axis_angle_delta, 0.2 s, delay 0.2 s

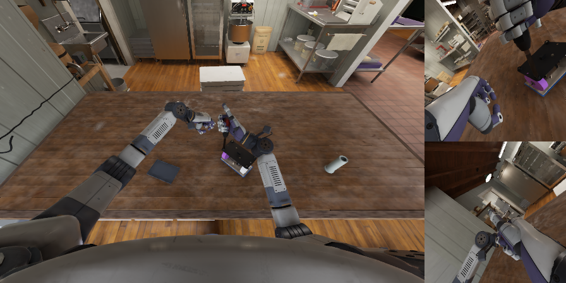R 535 -3 294, -10 98 16, 99 8 15, 0, tips 68 94 80, 22 39 72, 5 32 58, -11 29 55, -27 37 67. L 636 27 131, 0 -15 -99, -51 85 -13, 3, tips 18 -34 107, 18 -60 108, 6 -43 74, -10 -40 66, -21 -39 59. Base. Head 0 52. Camera 125 0 697, 61 0 -79, 0 -100 0

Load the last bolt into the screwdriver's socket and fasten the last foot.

right position: -0.4 0.0 -0.2; rotation: 0.45 -0.83 0.32 0.4; thumb: -0.3 0.2 0.0; index: 0.0 0.0 -0.2; middle: 0.0 0.3 -0.2; ring: 0.0 0.2 -0.2; little: 0.0 0.1 -0.2
left position: 0.0 0.0 0.0; rotation: -0.87 -0.50 0.03 0.1; gripper: 0.3; thumb: 0.0 0.0 0.0; index: 0.0 0.0 0.0; middle: 0.0 0.0 0.0; ring: 0.0 0.0 0.0; little: 0.0 0.0 0.0
base: 0.0 0.0 0.0
head: -0.1 -0.1
